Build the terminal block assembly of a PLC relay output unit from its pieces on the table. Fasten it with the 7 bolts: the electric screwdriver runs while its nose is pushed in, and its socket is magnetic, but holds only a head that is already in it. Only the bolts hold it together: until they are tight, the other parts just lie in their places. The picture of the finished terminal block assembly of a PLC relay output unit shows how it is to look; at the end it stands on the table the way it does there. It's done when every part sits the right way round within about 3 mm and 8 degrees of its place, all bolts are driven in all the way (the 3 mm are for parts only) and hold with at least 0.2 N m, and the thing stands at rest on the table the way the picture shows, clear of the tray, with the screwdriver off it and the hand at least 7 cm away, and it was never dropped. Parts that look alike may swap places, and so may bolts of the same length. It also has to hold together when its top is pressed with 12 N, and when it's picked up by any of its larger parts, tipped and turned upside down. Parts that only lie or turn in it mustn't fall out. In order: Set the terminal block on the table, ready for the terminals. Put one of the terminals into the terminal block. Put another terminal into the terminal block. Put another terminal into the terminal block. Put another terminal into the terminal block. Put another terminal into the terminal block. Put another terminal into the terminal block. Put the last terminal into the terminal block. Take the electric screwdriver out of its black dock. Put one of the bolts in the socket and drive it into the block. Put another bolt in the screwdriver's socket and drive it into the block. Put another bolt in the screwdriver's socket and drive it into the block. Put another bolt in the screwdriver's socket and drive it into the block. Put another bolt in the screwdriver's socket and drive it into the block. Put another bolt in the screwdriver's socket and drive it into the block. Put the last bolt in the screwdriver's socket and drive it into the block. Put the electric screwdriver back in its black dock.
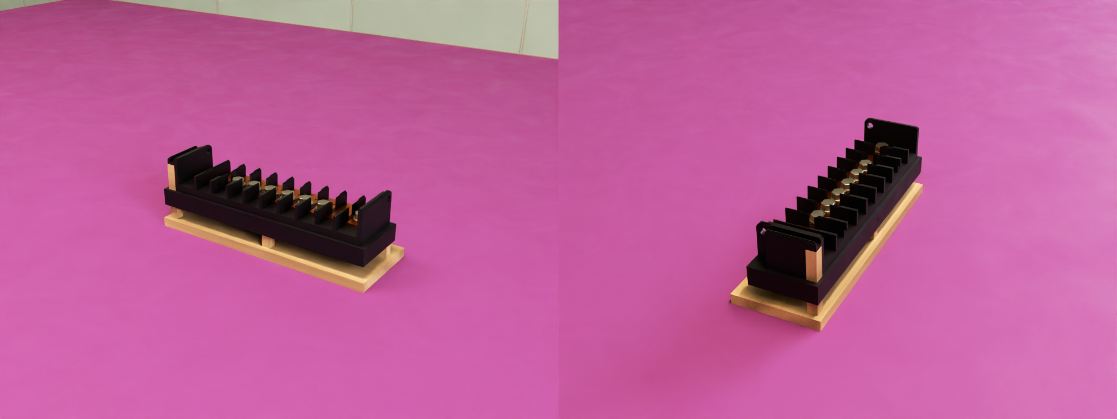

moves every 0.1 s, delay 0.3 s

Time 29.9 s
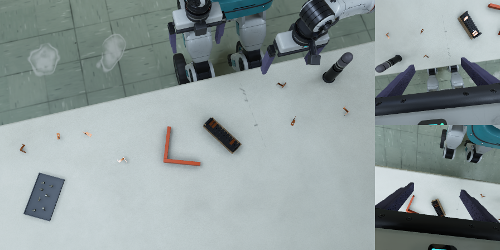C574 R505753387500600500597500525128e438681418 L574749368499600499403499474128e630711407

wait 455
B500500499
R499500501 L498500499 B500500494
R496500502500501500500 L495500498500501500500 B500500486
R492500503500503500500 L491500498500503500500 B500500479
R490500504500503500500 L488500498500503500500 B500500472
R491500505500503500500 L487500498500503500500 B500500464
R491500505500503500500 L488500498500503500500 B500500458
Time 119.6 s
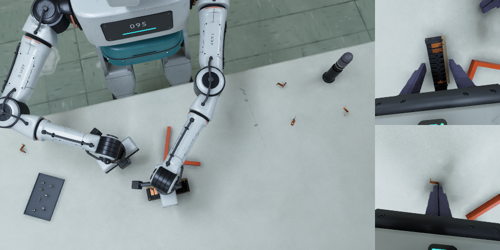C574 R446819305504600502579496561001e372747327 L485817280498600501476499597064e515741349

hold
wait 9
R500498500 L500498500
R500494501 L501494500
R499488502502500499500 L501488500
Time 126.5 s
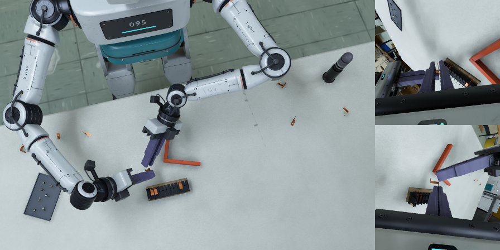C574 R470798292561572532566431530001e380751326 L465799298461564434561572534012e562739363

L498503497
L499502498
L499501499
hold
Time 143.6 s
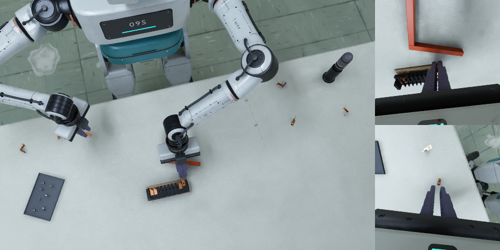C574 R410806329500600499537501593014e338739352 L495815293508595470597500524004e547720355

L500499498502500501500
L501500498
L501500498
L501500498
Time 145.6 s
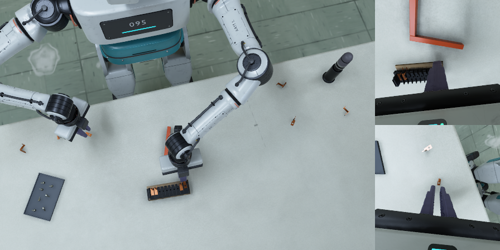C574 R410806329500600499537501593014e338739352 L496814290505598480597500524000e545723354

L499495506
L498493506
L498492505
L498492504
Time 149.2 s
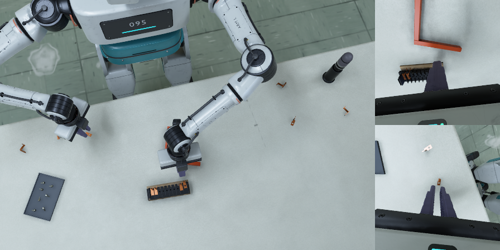C574 R410806329500600499537501593014e338739352 L495810293505598480597500524000e547720355

L501507496e496502498
L500505497
L501502498
L501501499
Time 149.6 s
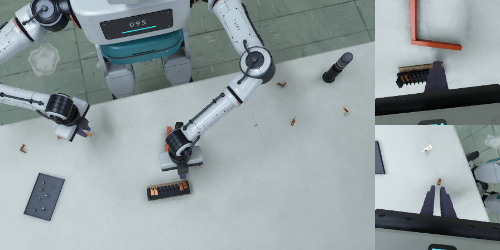C574 R410806329500600499537501593014e338739352 L495814291504598481598500520000e546722354

L501500498
hold
L501500499
hold
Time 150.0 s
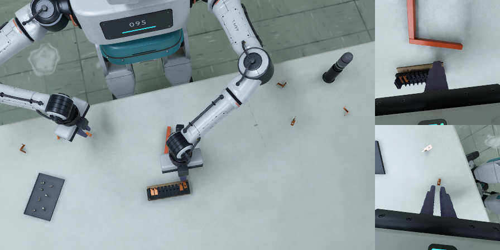C574 R410806329500600499537501593014e338739351 L496814290504598481598500520000e546723354

L502500499
L502500499
L502500499
L502500499
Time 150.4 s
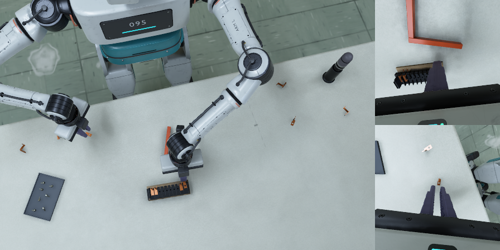C574 R410806329500600499537501593014e338739352 L496814290504598481598500520000e546723354

L501500498
L500500498
L500500498
L501500498
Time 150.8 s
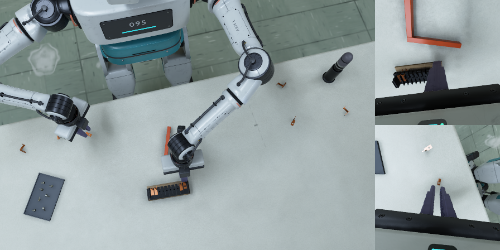C574 R410806329500600499537501593014e338739352 L497814289504598481598500520000e546723354

L500501498
L500501498
hold
hold
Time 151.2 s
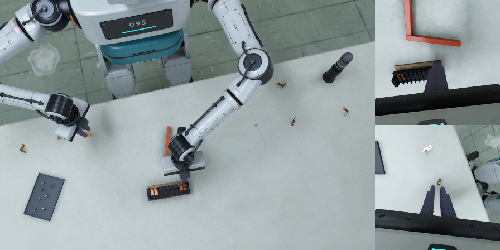C574 R410806329500600499537501593014e338739352 L497814289504598481598500520000e546723354

L499499501
L499498503
L499497504
L499495506
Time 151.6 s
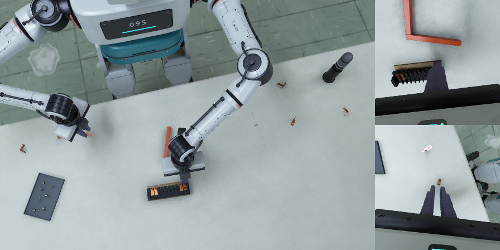C574 R410806329500600499537501593014e338739351 L497815288504598481598500520000e545723354

L499493507
L499491506
L499492504
L499495502
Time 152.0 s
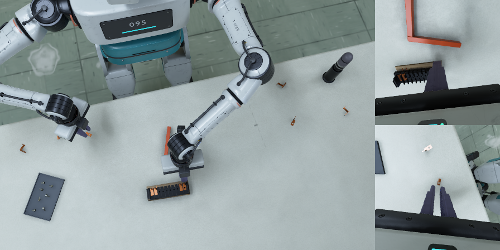C574 R410806329500600499537501593014e338739352 L496813291504598481598500520000e547722354

L499497501
hold
hold
hold
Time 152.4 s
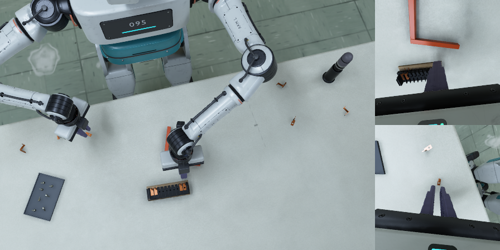C574 R410806329500600499537501593014e338739352 L496810292504598481598500520000e548720355

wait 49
R499502501
R498505501
R498509502
R498512502500501500500
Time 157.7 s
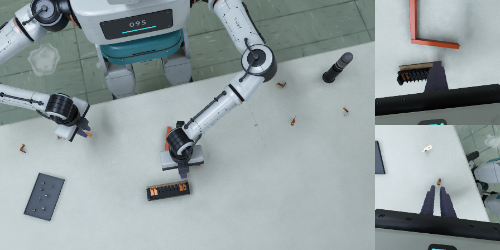C574 R410806329500600499537501593014e338739352 L496810292504598481598500520000e548720355

R498513502
R498512501
R499510500
R499508499
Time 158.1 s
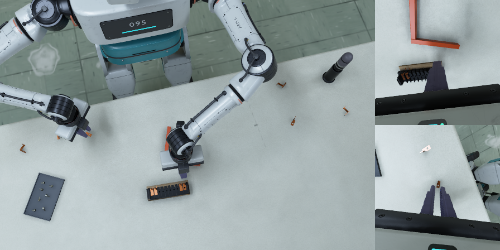C574 R409811330500600500538500592014e338740353 L496810292504598481598500520000e548720355

R500506499
R500504500
hold
R500500499
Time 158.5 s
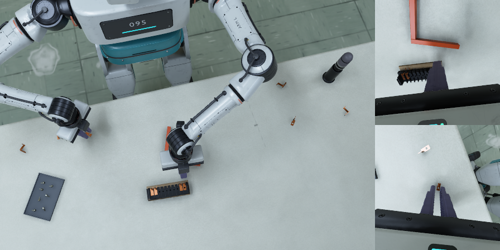C574 R409815330500600500538500592014e338742353 L496810292504598481598500520000e548720355

R500500499500500500486
hold
hold
hold
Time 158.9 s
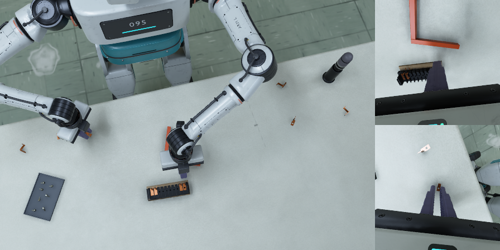C574 R409815330500600499538500592010e338742353 L496810292504598481598500520000e548720355

hold
hold
hold
hold
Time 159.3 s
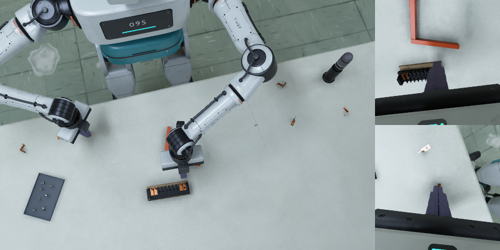C574 R409815330500600499538500592000e338742353 L496810292504598481598500520000e548720355

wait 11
R500498500 L500498500
R500494501 L500495501499499501500
R502489501501502500500 L498492502498496503514
R505485499503505499500e503493495 L495489503497492506512
R510485496506509498500 L492489506496487511500
R515488494510514496500 L490491509495482516500
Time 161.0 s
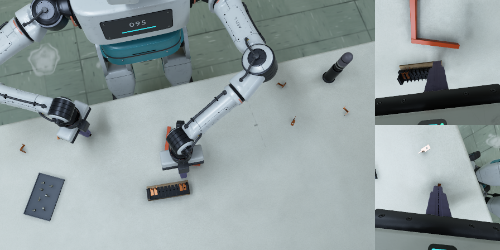C574 R409812330500600500539500592000e338741353 L496808293502598480597502522000e549719356

R520492492514518495500 L488492510495479519500
R524495491516521494500 L486492510495479521500e525502516
R526496491517522493500 L486493510496480522500
R526495491518522493500 L486493511497481523500
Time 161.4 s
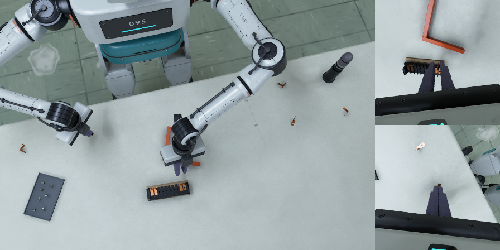C574 R415807328507599514557484581000e342740348 L492803296487595471585525545012e559718361

R527495490518522493500 L485492511498481524500
R527495490519521493500 L484491511499482525500
R527494489519520493500 L485491511500484525500
R527494488519519493500e514507491 L486491510500485525500
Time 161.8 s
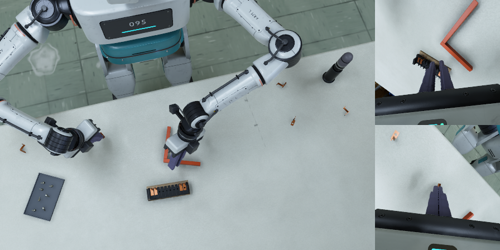C574 R427805324525590535577459550000e348744342 L486799300466585459554553565012e570723369

R527494488519518493500 L486491510501486526500
R527493487519518493500 L486491510501487527500
R526493486520518493500 L487491510501487527500
R525493486521517493500 L488490510502488527500
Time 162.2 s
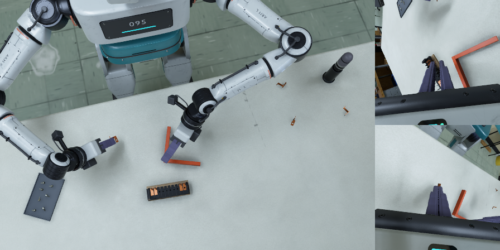C574 R437803319544575549581443515000e355748338 L480795305450570450519566573012e578734378

R526493485521516492500 L488490509502490526500
R526493484521516492500 L487492508501491525500
R524493484521515492500 L488494505501493522500
R522492483520514492500 L488497500500495516500
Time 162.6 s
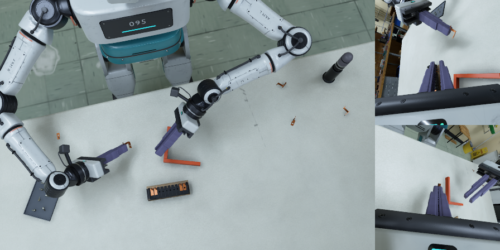C574 R450799312567549555571436470000e362755336 L474791310435545439473562574012e581753390

R519494485517512493500 L489500496500497510500
R514495488513509495500 L491502494500499505500
R508497493509506496500e507513503 L494502494
R503498496
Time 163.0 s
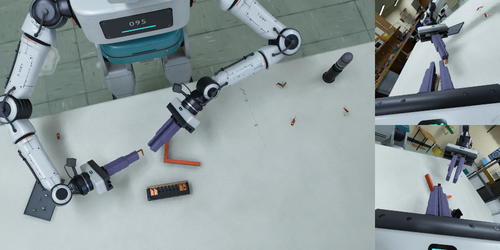C574 R460796306583524551554443438000e370763335 L469789310430528434453551572012e577768398

R501500499e502507502
R501499500500500500500 L500501500
R501501500
hold
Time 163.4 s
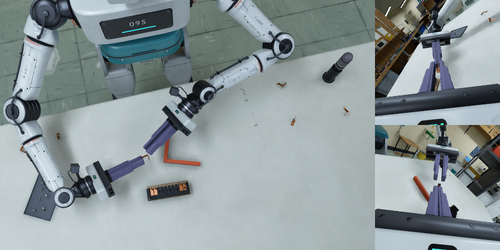C574 R462795303586517548549447431000e372766336 L467790309430527434452551571012e576770397

R500500500
hold
hold
hold
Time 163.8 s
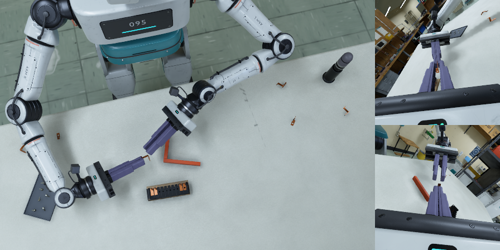C574 R463795304586517548549447431000e372767336 L467790309430527434452551571012e576770396

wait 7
L499500499
hold
L498500499500499500500
L497500497
L496501496
L496501496
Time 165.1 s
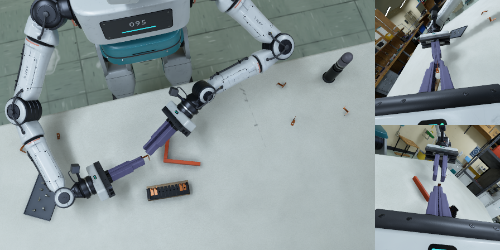C574 R463795303586517548549447431000e372767336 L467790308431527433452551571012e575771396

L495501496
L495501496
L496502497
L497501497
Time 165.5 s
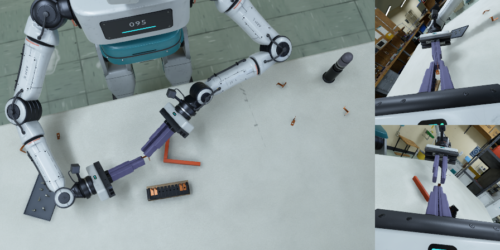C574 R463795304586517548549447431000e372767336 L465791306431527433452551571012e573772394

hold
L499501500
L500501500
hold
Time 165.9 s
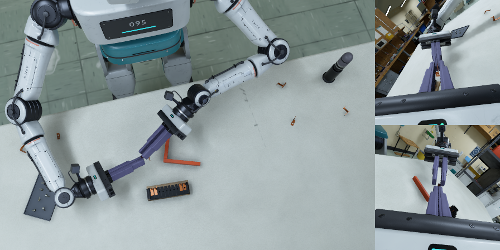C574 R463795303586517548549447431000e372767336 L464791305431527433452551571012e572773393

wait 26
L500500500500500500488
hold
hold
hold
hold
hold
hold
hold
R500500500500501500514
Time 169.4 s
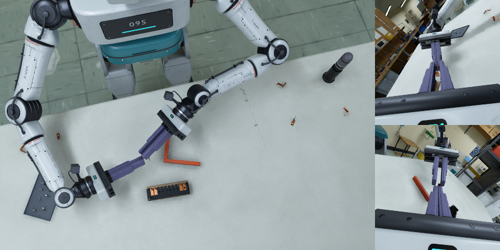C574 R463795304586517548549447431000e372767336 L464791305431527433452551571012e572773393

hold
hold
hold
hold
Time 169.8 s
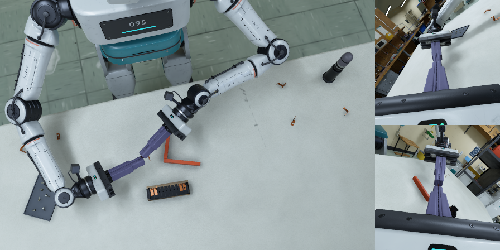C574 R463795304586517547548447430000e372767337 L464791305431527433452551571000e572773393

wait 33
R497500499
R493499497
R488498494
R483498492500499501500
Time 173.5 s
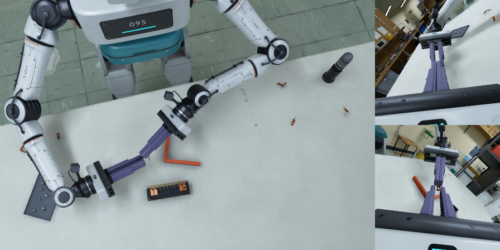C574 R463795304586517547548447430014e372767337 L464791305431527433452551571000e572773393

R477499495497498503500
R472500500493497505500
R467502507489495508500 L501501499499500497500
R465506513485493512500 L503502498498501493500
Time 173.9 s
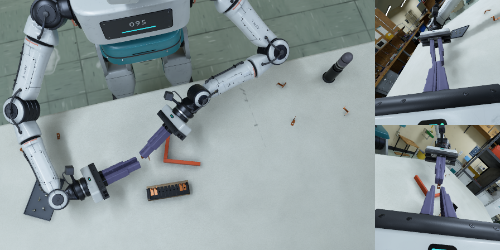C574 R455795301586519548550447432014e370765336 L464791305431527433452551571000e572773393

R463509516483492514500 L505504496496503487500
R462509517482491515500 L508507493495504480500
R460509516482490515500 L511509491494506474500
R459509515482490515500 L512509491493508471500
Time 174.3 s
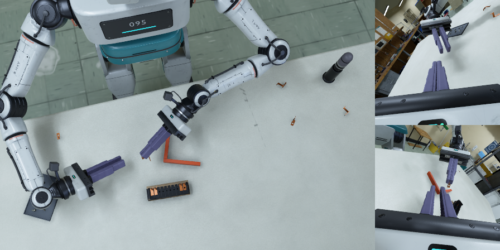C574 R441796305578540549563444446014e357758340 L464792304432531433457556570000e573769390

R458509515482490515500 L514510490494509470500e498456471
R458508515482490516500 L515511490495509470500
R459507516482490516500 L515510491495510470500
R459506516483489516500 L515510493496511470500
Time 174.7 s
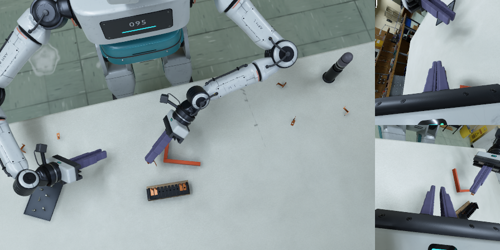C574 R423800311558569543581449472014e344749348 L469796301442550436491574566000e574752378

R459506515484489516500 L515510493497512470500
R461505514484489516500 L516509492497513470500
R462505514484488516500 L516509492498514471500e479464481
R463505513485488515500e485481527 L515509492500515471500
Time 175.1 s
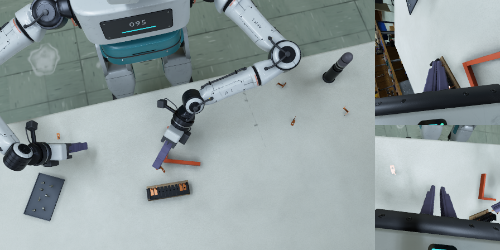C574 R403804319529592525595469501014e334741359 L476801296462570440541571557000e568736368

R469504511488490512500 L515508492501515471500
R476502509491493509500 L516507493501515472500
R486500505494496506500 L516506493502515473500
R494500502498498503500 L515508494503515475500
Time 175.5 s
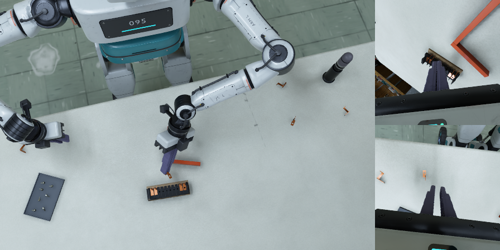C574 R387806325505600505597493522014e327733370 L483805293483582446579544542000e558722360

R498501500 L512510495504513479500
R499501500 L509512496503509484500
R500500501500500500500 L505512498501505491500
L503511500501502496500
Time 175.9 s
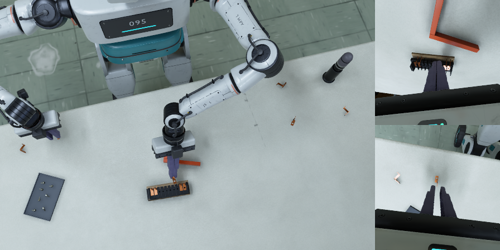C574 R383805326500600500596500527014e326730373 L488808290502587450596513525000e547715355

L501507500
L500504500
hold
hold
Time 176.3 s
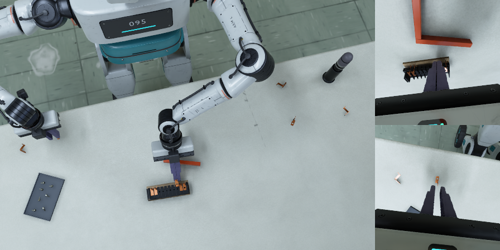C574 R383806326500600500596500527014e326730374 L491813290509587452598500518000e543717353

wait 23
L500501499
L500502498
L500503498499501500500
L500503499
